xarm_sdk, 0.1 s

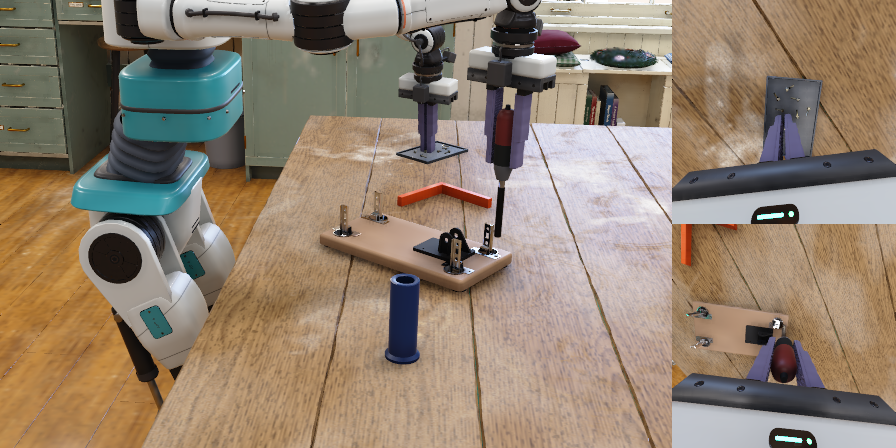R 620 -240 196, 0 0 -100, 82 -58 0, 33. L 504 417 16, 4 10 -99, 89 -45 -1, 5. Base. Camera 485 -1640 619, -9 93 -36, 100 10 1
right.set_servo_cartesian([619.8, -240.0, 195.6, -180.0, -0.3, 54.7])
right.set_gripper_position(217)
left.set_servo_cartesian([503.9, 417.5, 16.3, -179.6, -6.3, 63.0])
left.set_gripper_position(33)
base.move(0.0, 0.0, 0.0)

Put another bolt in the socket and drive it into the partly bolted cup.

right.set_servo_cartesian([619.7, -240.0, 196.4, -180.0, -0.3, 54.6])
right.set_gripper_position(0)
left.set_servo_cartesian([504.5, 419.5, 13.4, -179.9, -0.6, 63.0])
left.set_gripper_position(50)
base.move(-0.2, 0.0, 0.0)
